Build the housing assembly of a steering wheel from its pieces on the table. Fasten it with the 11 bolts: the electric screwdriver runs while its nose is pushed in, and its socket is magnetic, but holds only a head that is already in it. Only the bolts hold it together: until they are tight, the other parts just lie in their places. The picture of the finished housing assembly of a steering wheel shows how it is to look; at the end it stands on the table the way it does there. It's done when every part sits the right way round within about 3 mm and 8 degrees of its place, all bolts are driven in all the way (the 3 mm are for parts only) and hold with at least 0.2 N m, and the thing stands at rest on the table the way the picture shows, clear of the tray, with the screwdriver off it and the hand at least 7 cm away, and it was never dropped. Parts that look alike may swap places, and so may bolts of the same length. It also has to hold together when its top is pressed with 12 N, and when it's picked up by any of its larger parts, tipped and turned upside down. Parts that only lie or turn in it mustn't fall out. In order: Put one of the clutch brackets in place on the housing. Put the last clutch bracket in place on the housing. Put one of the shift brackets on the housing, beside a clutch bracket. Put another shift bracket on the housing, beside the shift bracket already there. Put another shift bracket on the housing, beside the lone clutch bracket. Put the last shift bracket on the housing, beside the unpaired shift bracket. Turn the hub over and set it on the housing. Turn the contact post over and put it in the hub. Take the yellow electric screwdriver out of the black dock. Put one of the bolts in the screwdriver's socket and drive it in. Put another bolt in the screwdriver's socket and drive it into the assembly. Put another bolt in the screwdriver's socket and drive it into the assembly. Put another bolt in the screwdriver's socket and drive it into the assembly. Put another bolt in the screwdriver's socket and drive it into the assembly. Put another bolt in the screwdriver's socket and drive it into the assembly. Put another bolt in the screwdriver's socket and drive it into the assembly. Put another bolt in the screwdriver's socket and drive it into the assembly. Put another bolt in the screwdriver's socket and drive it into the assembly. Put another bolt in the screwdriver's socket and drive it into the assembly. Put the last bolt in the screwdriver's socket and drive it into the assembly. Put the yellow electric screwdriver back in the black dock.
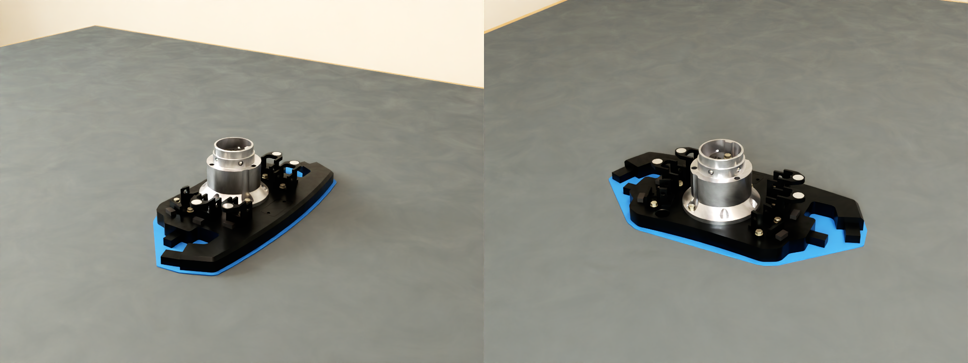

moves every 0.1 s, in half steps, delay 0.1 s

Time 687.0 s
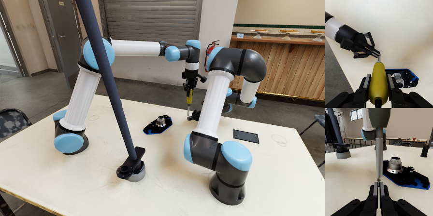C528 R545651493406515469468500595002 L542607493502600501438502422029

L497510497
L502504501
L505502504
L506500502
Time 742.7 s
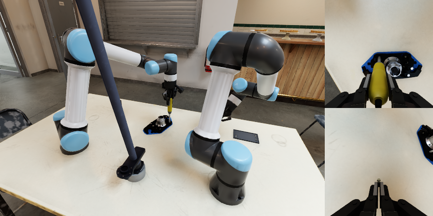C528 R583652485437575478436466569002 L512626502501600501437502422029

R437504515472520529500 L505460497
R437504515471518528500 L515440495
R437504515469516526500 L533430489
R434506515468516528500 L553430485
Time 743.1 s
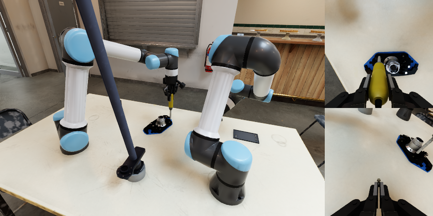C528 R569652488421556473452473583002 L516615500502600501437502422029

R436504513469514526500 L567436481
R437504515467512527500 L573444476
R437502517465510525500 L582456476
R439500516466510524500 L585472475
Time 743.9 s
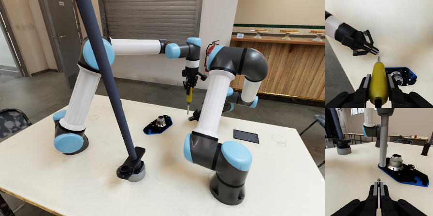C528 R546652493407517468468499595002 L543605493501600501437501422029

R492500501 L500510500
hold
hold
hold
hold
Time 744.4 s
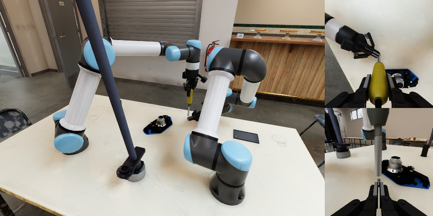C528 R545652493406515469469500595002 L543606493502600501437502422029

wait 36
L500500500
L497506500
L497512500
L496514499
L497510500
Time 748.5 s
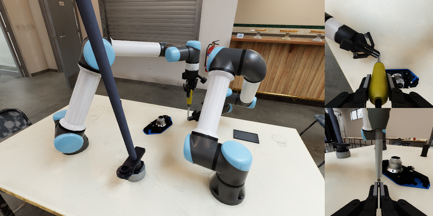C528 R545652493406515469469500595002 L542608493502600501437502422029

L500504503
L505500504
L507500501
L504500498
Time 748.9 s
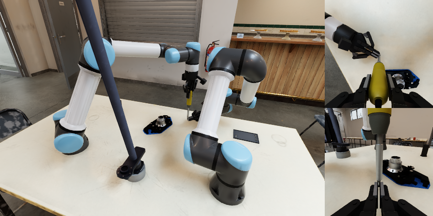C528 R545652493406515469469500595002 L542609493502600501437502422029

L498500496
L495500496
L493500499
L495500503
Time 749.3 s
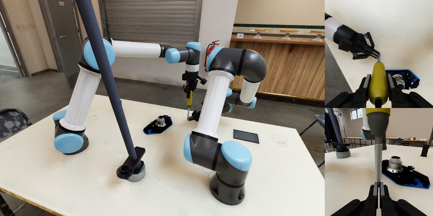C528 R545652493406515469469500595003 L542609492502600501437502422029

L500500503
hold
L503498500
hold
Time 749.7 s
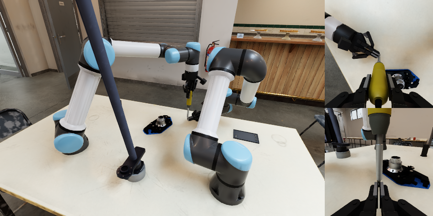C528 R545652493406515469469500595002 L542609493502600501437502422029

hold
hold
L500500500
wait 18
L498500499
hold
L503500500
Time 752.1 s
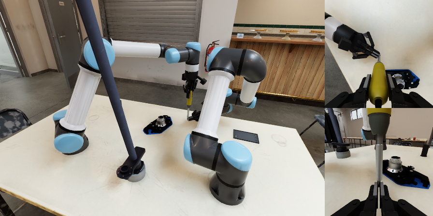C528 R545652493406515469469500595002 L542609493502600501437502422029

L504500501
L504500501
L504500501
L501500498
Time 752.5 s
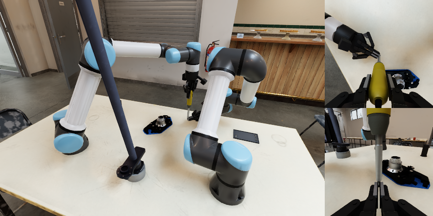C528 R545652494406515469469500595002 L543609493501600501437501422029

L500500497
L497500497
L497500500
L499500502
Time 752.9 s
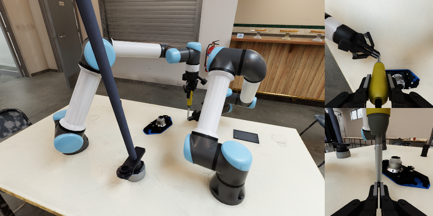C528 R545652493406515469468500595002 L542609492502600501437502422029

hold
L502500501
hold
hold
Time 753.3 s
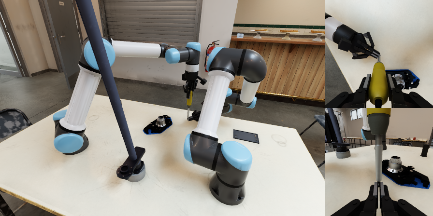C528 R545652494406515469469500595002 L542609493501600501437501422029

hold
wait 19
L500500500501496498500
L500500500501480498500
L502500501500464500500
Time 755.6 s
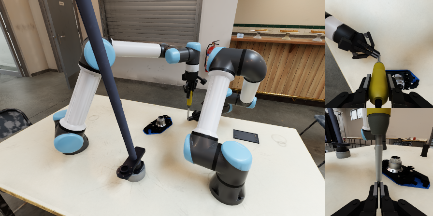C528 R545652494406515469469500595002 L542609493502600501442502418029

L502500501500456500500
L500500500501454498500
L498500499501460498500
L500500500501470498500
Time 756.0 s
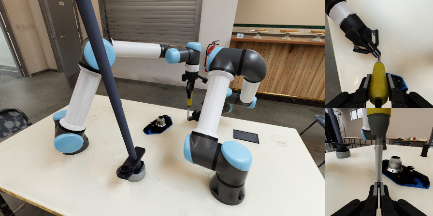C528 R545652494406515469469500595002 L542609493501600501472502404029

L500500500500500500500
L500500500500530500500
L500500500500544500500
L499500502500548500500
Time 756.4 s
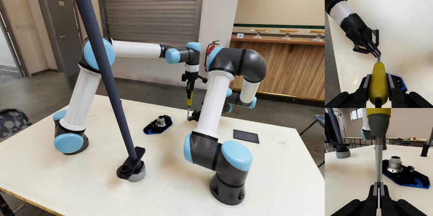C528 R545652493406515469469500595002 L542609493502600501462502407029

L499500502500546500500
L500500500500546500500
L500500500500546500500
L500500500500546500500
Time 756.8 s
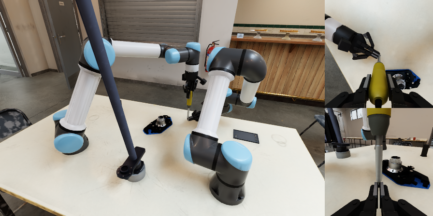C528 R545652493406515469469500595002 L542610493502600500429502430029

L502498501500544500500
L502498501500544500500
L500500500500546500500
L500500500501544498500
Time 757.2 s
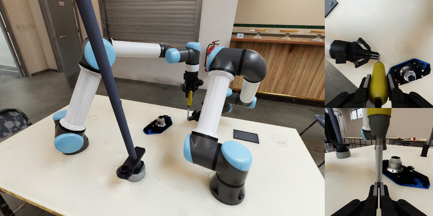C528 R545652494406515469469500595002 L542609493502600500411501454029

L500500500501542498500
L502500501500532500500
L502500501500502500500
L500500500500478500500
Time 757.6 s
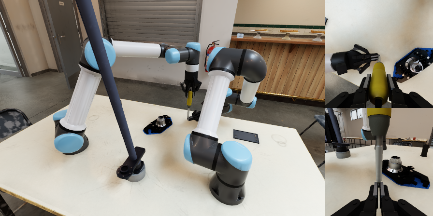C528 R545652494406515469469500595002 L542610493502600499403502476029

hold
L500502500501498498500
hold
R500498500
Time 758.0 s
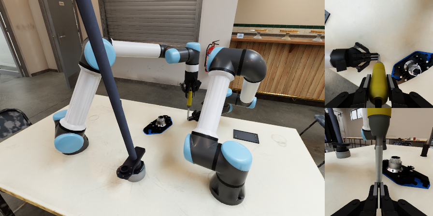C528 R545652494406515469469500595002 L542610493502600500405502470029

hold
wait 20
L501502498500512500500
L504500498500532500500
L504500498500544500500
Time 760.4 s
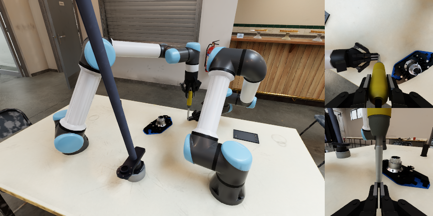C528 R545652494406515469469500595002 L542610493502600500403502476029

L501500498501546498500
L500500500500542497500
L500498500498536499500
L500498500498510499500
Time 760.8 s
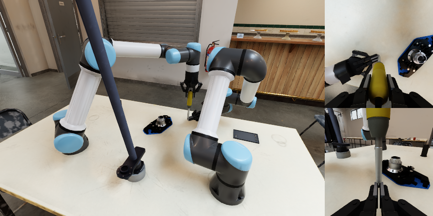C528 R545652494406515469468500595002 L543610493501600499400501510029

L500498500501478498500
L500498500500460500500
L500498500498456499500
L500498500498454499500
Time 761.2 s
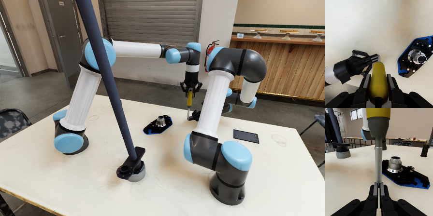C528 R545652494406515469468500595002 L543610493501600500400501493029

L501498498500454500500
L501498498500456500500
L500498500500454497500
L500498500500454497500
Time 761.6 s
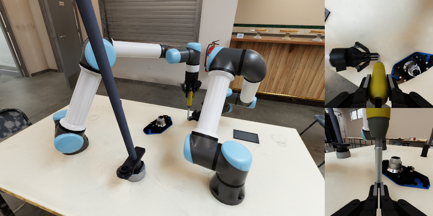C528 R545652494406515469468500595002 L543610492501600500409501459029

L502498501498456499500
L502498501498456499500
L500498500500454497500
L498498499500456497500
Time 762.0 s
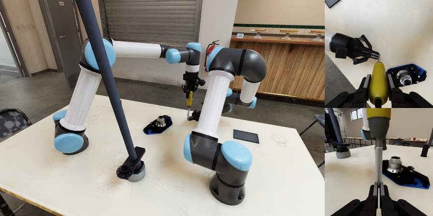C528 R545652494406515469468500595002 L543610493502600500428501430029

L501498498498462499500
L501498498498484499500
L501498498500516500500
L500500500498524499500
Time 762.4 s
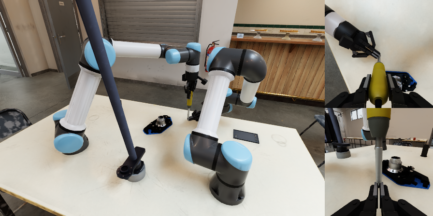C528 R545652493406515469468500595002 L543610493502600501442502418029

L500502500498508499500
L500502500498498499500
hold
L500502500498498499500
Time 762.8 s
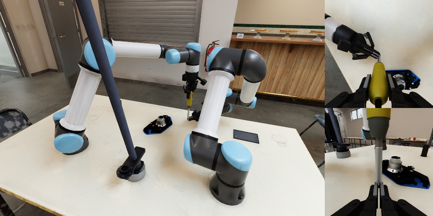C528 R545652493406515469468500595002 L543610493502600501437502422029

hold
hold
hold
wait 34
R500500500500500500508
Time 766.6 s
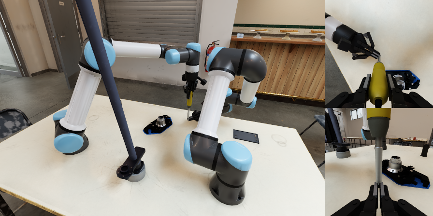C528 R545652493406515469468500595002 L543610493502600501438502422029

hold
hold
hold
R507498504 L500490500
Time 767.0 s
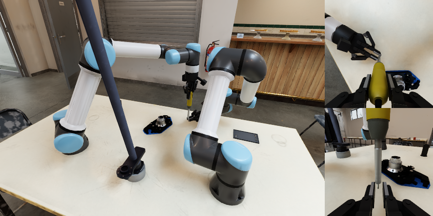C528 R545652493406516469468500595014 L543611493502600500438501422029

R522496508 L499474502
R535496509495502496500 L488462505
R537498506486504485500 L468456512
R538498501478506476500 L444462523
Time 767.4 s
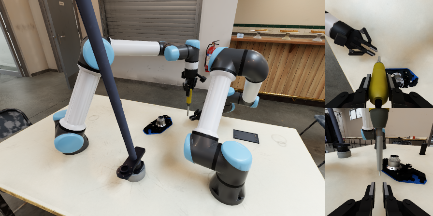C528 R552651495407519469470506595014 L539604494502600500438502422029

R542494497472508468500 L422478533
R546494492467512461500 L411498539
R546496490469514460500 L411514539
R546496487469516460500 L415532537
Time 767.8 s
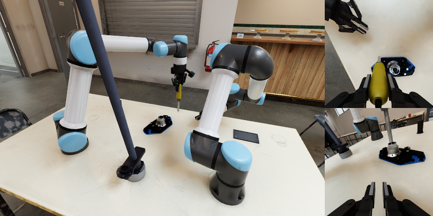C528 R560651494410534471481532593014 L523602501503600500438502422029

R544496485470518461500 L426550531502500501500
R543498484470520461500 L442560524
R543498484472522462500 L472556511
R544498483473524461500 L492546503
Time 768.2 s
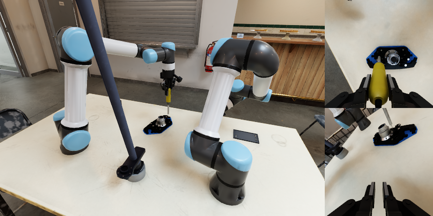C528 R572650490420554474511556582014 L509615507502600500438502422029

R543498481475526462500 L500530500
R544498480475528462496 L500516500
R541498480476530463500 L500506500
R544498480479532463500
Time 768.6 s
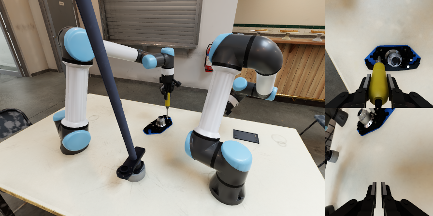C528 R580650487430568477539563567010 L508619507502600501438502422029

R544498480480532465500
R544498480480534465500
R544498477483536464500
R544500477485538466500
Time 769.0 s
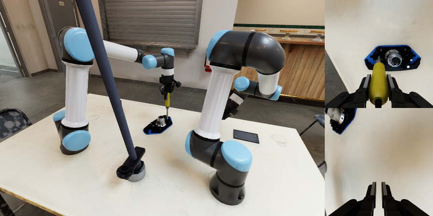C528 R591649481447583483573555540010 L508620507502600501438502422029

R541500477486538467500
R541502477488538468500
R542502476491540468500
R542506476492542467500
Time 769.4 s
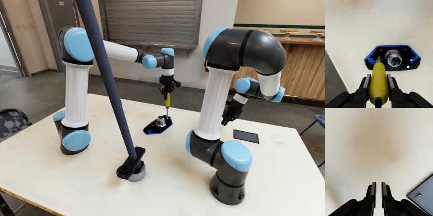C528 R600650476463592489592538510010 L508620507502600501438502422029

R539506476493542468500
R538508477496542470500
R540512479499544470500
R540520479501544472500
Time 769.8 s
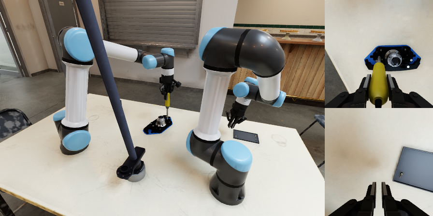C528 R609651471482598495596517477010 L508620507502600501438502422029

R538524480504544471500
R530528484502538476500
R518530489502526483500
R507530495504514490500
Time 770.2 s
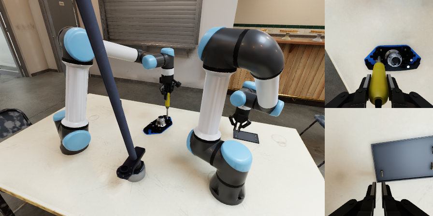C528 R616657468498600499587502451010 L508620507502600501438502422029

R500526500
R500518500
L500498500
R500502500
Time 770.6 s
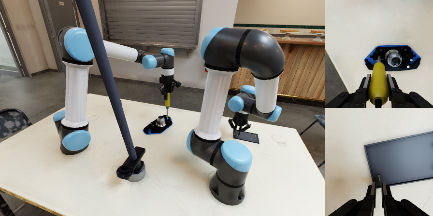C528 R616661468500600501586501449010 L508620507502600501438502422029

hold
hold
hold
hold
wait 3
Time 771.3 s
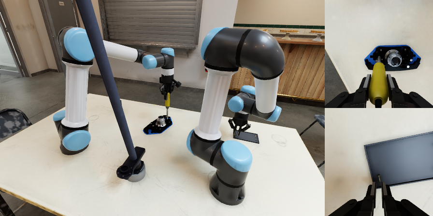C528 R616661468500600501586501449010 L508619507502600501438502422029

hold
hold
hold
hold
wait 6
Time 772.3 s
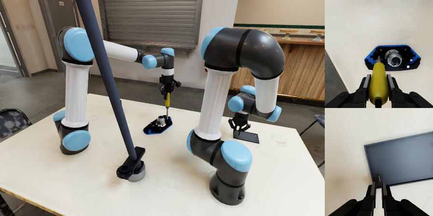C528 R616661468500600501586501449010 L508620507502600501438502422029

hold
hold
hold
hold
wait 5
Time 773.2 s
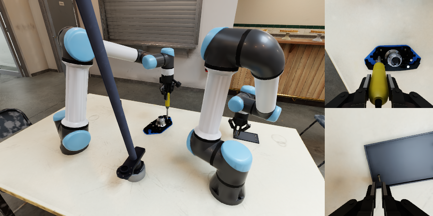C528 R616661468500600501586501449010 L508620507502600501438502422029

hold
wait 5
L500502500
L500506500
L500506500
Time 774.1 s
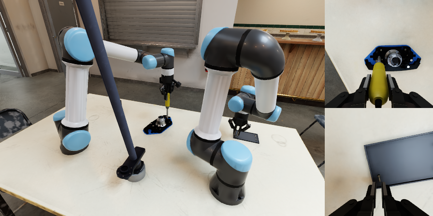C528 R616661468500600501586501449010 L508620507502600501438502422029

L502504501
L502502501
hold
hold
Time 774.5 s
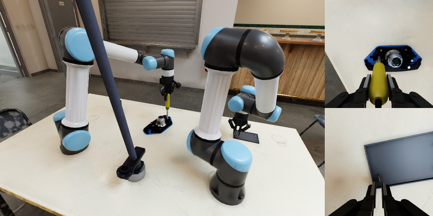C528 R616661468500600501586501449010 L509621507502600501438502422029

hold
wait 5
L500502500
hold
L500502500
